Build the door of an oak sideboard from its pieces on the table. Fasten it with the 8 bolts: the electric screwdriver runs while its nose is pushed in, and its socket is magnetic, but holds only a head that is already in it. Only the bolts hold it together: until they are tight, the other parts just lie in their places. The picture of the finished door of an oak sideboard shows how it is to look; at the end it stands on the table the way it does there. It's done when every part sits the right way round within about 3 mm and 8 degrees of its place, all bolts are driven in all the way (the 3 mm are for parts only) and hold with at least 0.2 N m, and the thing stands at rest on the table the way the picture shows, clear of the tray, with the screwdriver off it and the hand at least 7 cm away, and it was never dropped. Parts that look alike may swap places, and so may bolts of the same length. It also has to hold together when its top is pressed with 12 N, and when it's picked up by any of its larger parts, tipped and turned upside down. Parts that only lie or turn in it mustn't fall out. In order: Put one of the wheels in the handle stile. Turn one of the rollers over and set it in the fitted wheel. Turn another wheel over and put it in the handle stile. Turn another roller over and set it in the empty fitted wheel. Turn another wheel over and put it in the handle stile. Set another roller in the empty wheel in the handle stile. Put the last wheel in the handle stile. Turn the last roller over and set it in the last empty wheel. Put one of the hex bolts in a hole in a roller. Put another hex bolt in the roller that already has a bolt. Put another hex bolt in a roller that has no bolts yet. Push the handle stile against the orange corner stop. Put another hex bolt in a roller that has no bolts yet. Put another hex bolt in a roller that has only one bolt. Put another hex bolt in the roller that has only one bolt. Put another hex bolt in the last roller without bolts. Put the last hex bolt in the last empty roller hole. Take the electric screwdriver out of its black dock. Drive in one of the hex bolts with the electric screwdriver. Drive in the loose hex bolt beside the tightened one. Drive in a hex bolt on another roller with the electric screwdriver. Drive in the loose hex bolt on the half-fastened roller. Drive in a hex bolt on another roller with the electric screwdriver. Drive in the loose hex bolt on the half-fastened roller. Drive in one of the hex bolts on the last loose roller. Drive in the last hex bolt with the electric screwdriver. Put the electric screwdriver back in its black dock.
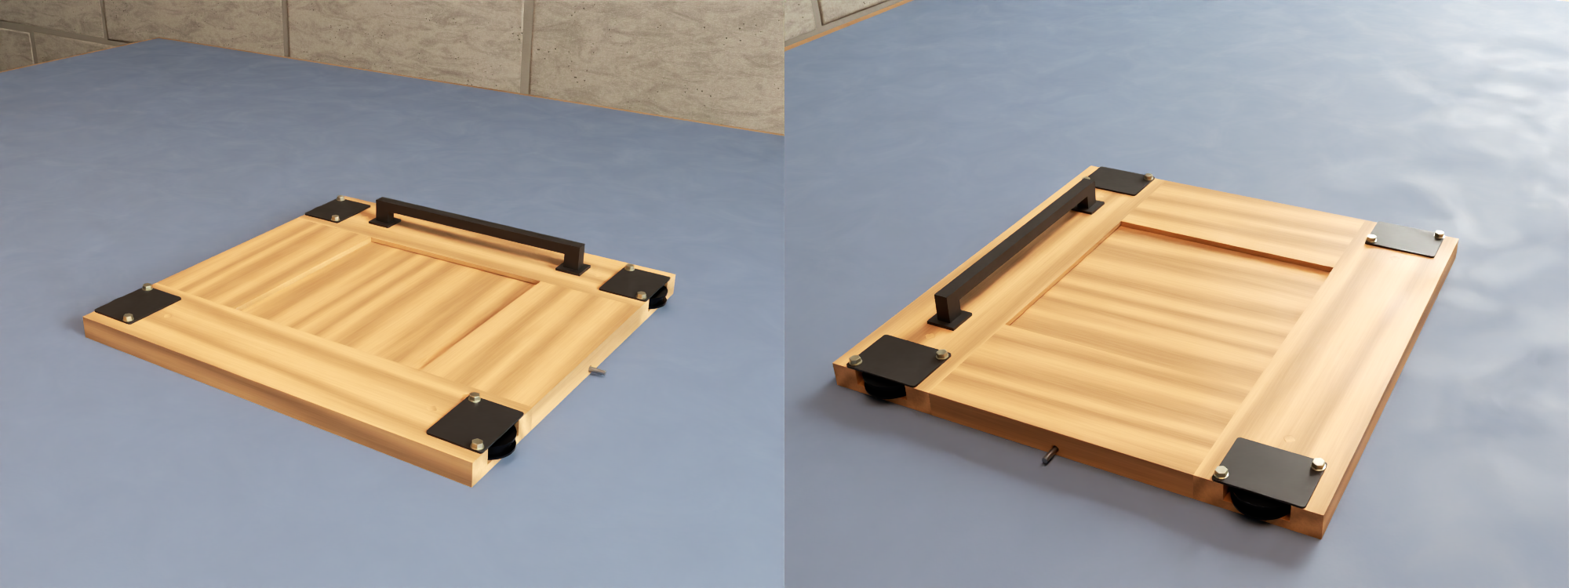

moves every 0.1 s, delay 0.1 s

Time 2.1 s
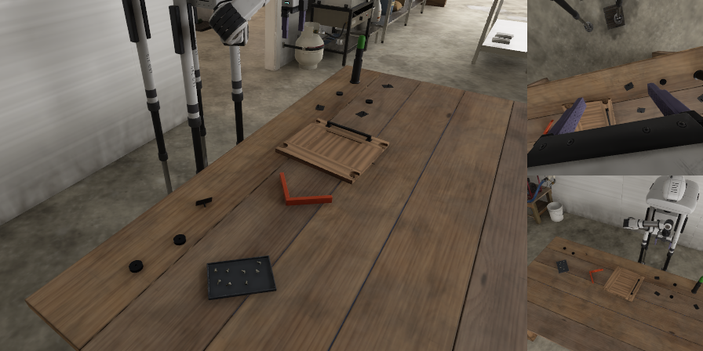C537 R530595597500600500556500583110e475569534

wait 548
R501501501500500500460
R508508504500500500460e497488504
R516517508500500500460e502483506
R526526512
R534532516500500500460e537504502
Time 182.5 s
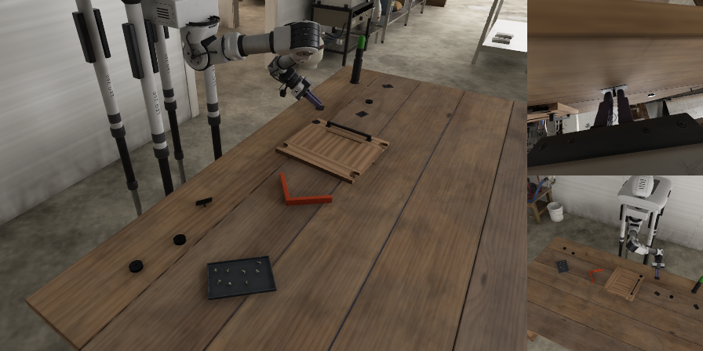C537 R561664590575562478528500596010e533579528

hold
R500500500500500500497
hold
hold
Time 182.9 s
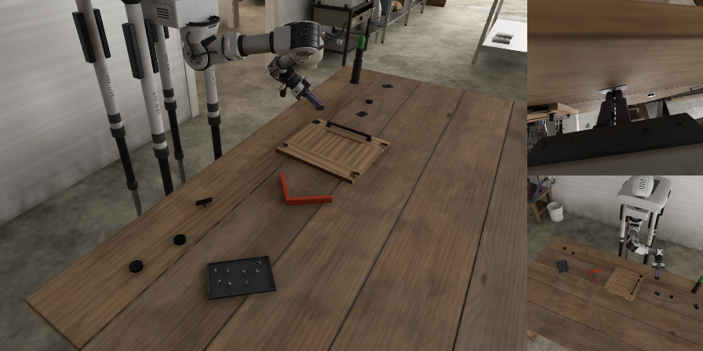C537 R561664590575562478528500596004e533579528

R500500500500500500504
hold
hold
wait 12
R501498500501500504500
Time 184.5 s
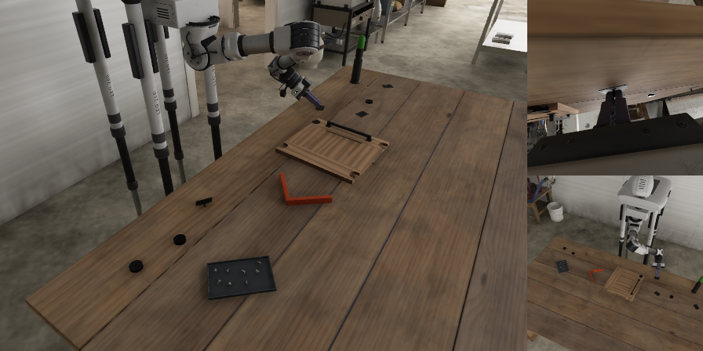C537 R561664590576562478528500596004e533579528

R501496500502500508500
R502494500504500513500
R501494501505500516500
R501495500505500518500
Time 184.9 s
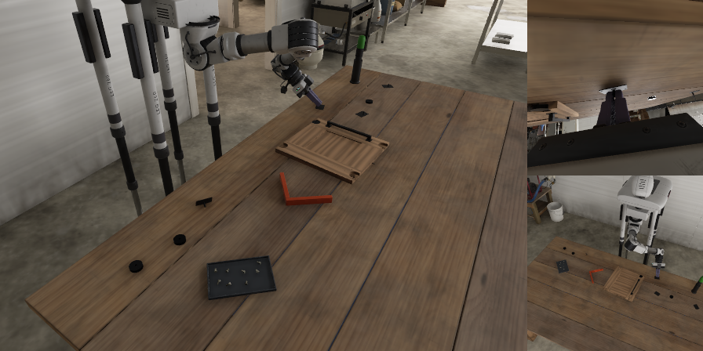C537 R561663590567572480528500596004e529575522

R501496500505499518500
R501498500505500518500
R501498500506500518500
R501499500506500518500
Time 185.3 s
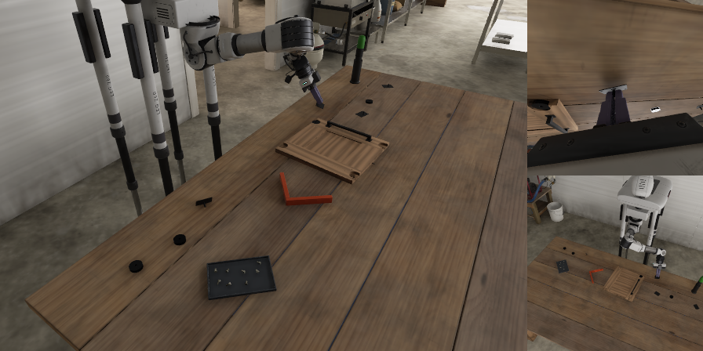C537 R562661590546588486528501596004e525574515

R501499499505500518500
R501500500505500518500
R501500499505500518500
R500500499505500519500
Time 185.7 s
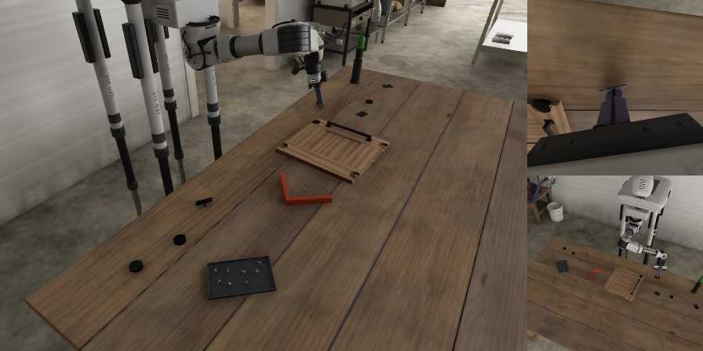C537 R562661590522597493528500596004e524577511

R500499499505500518500
R500500501506500518500
R499500501505500518500
R499500501505500518500
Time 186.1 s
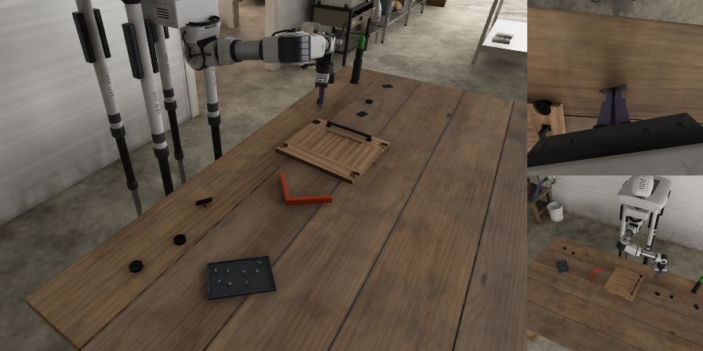C537 R562661590496600501528500596004e525584510

R500500500505500518500
R500501500505500518500
R499501500505500518500
R499501501505500518500
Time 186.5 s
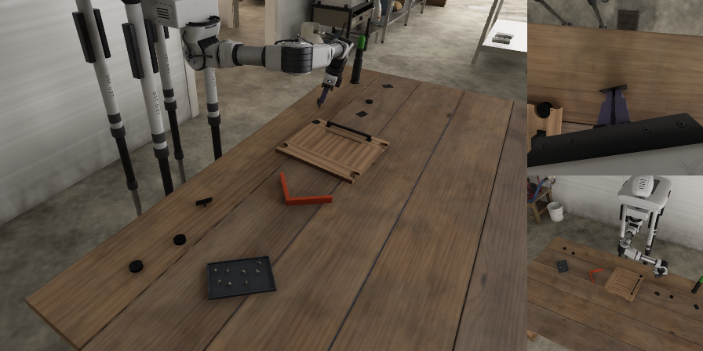C537 R562661590474596508527500596004e527590512

R500501500505500519500
R500502500505500519500
R499503501505500518500
R499503501505500518500
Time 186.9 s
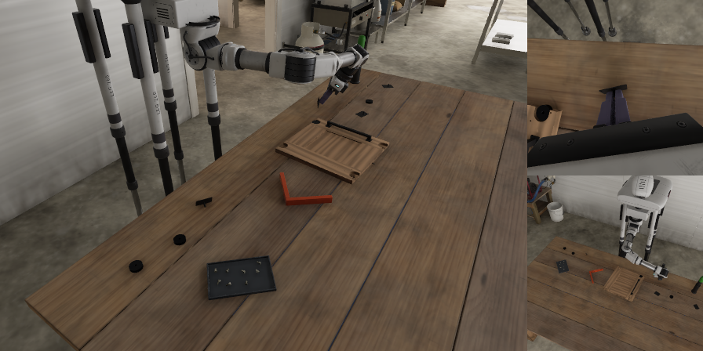C537 R562661590447583515528500596004e530600518

R499503500505500518500
R499503500504500517500
R499504500504500516500
R499503500504499514500
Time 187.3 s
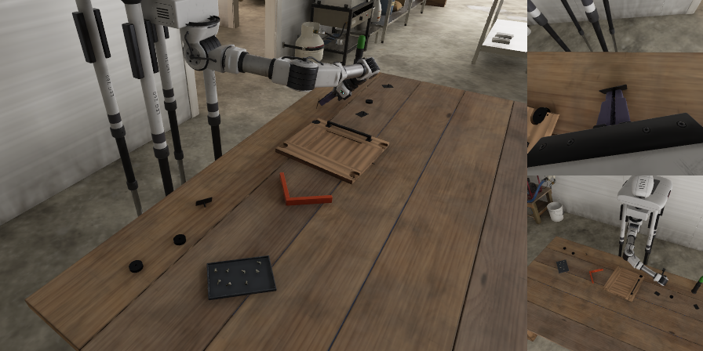C537 R561662590428566521528500596004e533609525

R499503500503500511500e504508514
R499502500502500508500
R499501500501500505500e503497508
hold
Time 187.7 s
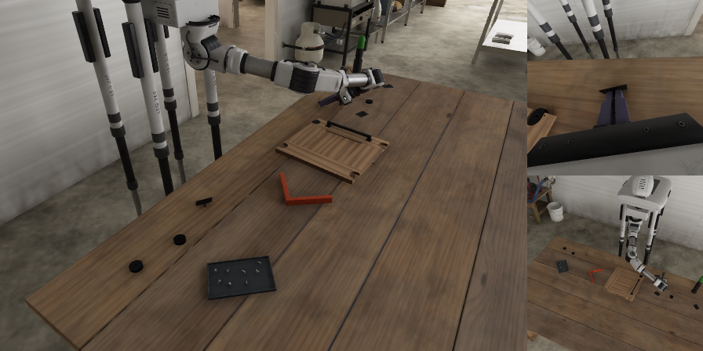C537 R561663590419554523527500596004e534611530

hold
R500500500500500500500
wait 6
R500501500
R500502500
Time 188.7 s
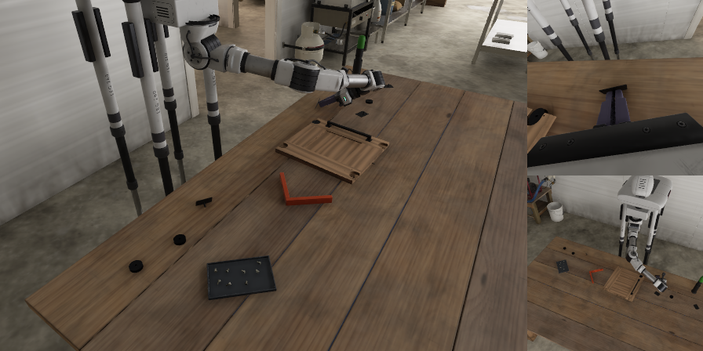C537 R561663590418553523527500596004e535610530

R500503500
R500504500
R500500500
hold
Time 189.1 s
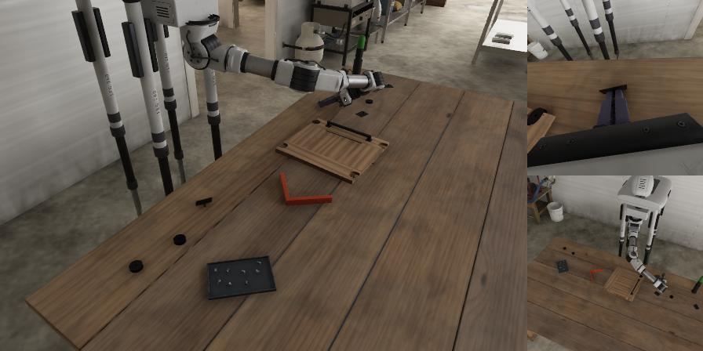C537 R561664590418552523527500596004e535611530

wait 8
R500500500500500500515
R500500500500500500506
hold
hold
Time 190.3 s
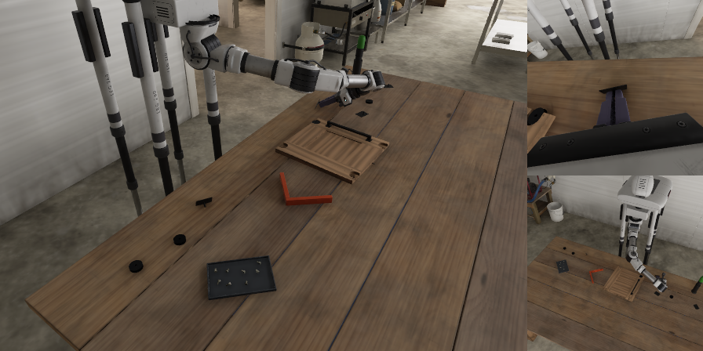C537 R561664590418553523527500596004e535610530

hold
hold
hold
R501500500500500499500
R503501499499500497500
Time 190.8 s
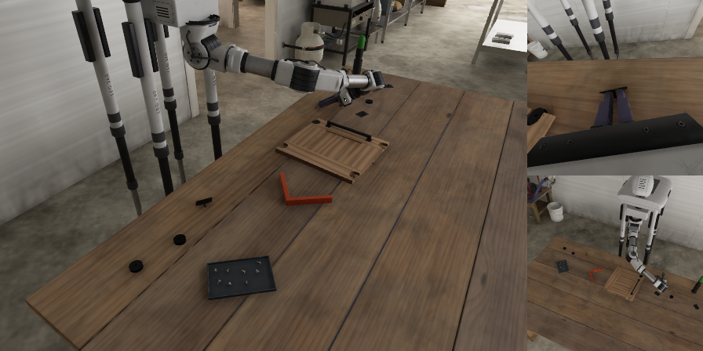C537 R561664590419553523527500596010e535610530

R504501499499500496500
R503501499499500496500
R503501499499500496500
R503501498499500495500
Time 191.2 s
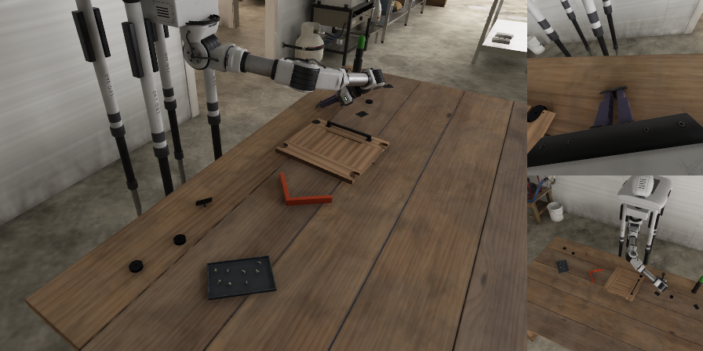C537 R562664590422558522527500596010e534609529

R503501499499500495500
R503501499498500495500
R503501499498500495500
R504500499499500494500
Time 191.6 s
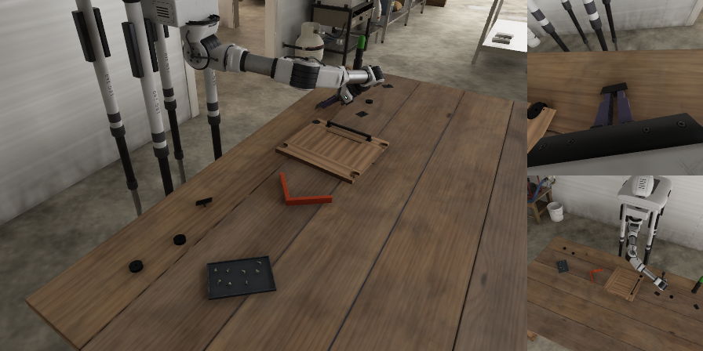C537 R564665589426564521527500596010e534607528

R504500499499500494500
R503500499499500495500
R503501499498500495500
R503501499498500495500
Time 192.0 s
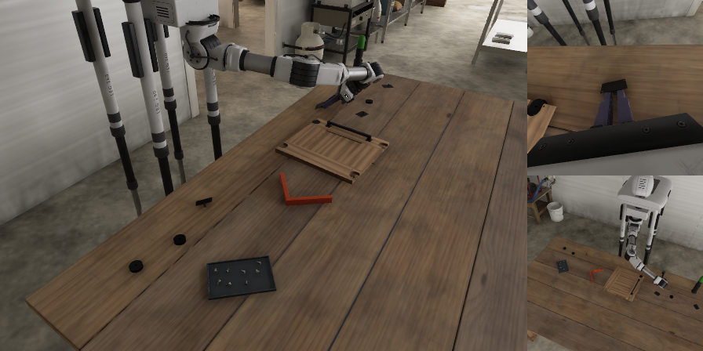C537 R565665589431570519527500596010e534604526

R503500499499500495500
R503500499499500495500
R503501499499500495500
R503500500498500494500
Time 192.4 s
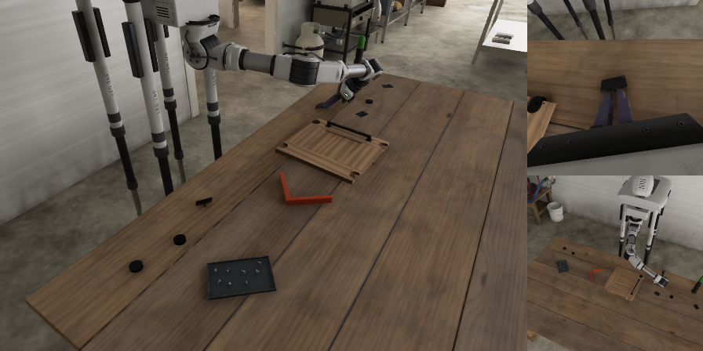C537 R566665588436575518527500596010e533603524

R502496500497500492500
R501492500497500489500
R498488500496500485500
R496487501495500482540
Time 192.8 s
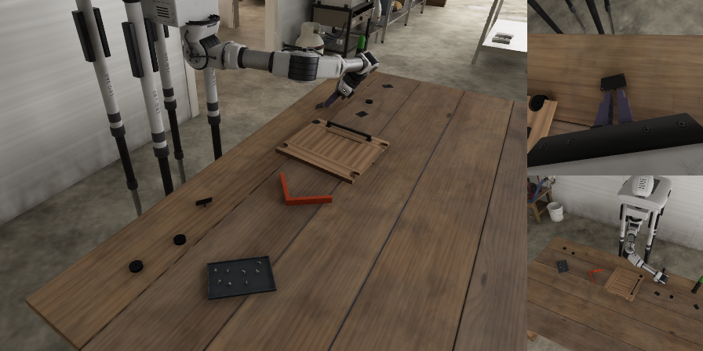C537 R567662588449585514527500596010e531596520

R494488502495500481540e489468483
R492490502495500482540
R491492502495500482540
R490492502495500481533
